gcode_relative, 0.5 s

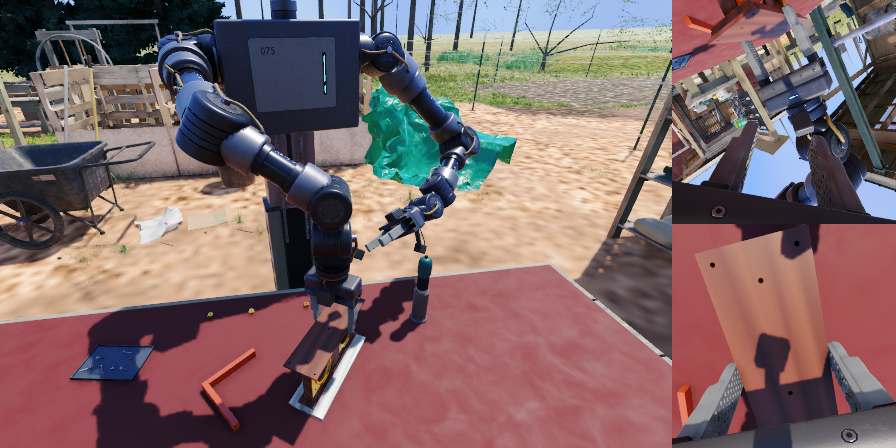R 526 -30 131, 0 0 -100, 69 72 0, 73. L 431 111 243, 45 -89 -9, 71 30 64, 44. Base. Camera 1040 -177 665, -84 26 -48, 30 95 -2

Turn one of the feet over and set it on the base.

T1 G91 G1 X0.0 Y0.0 Z0.0 A0.0 B0.0 C0.0 S91.9
